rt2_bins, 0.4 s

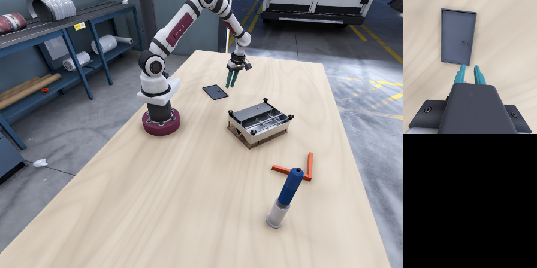R 246 346 65, -17 4 -98, 71 70 -10, 20. Camera 400 -648 591, -23 71 -66, 95 30 0

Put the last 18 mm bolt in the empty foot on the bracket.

0 116 134 127 132 118 187 190
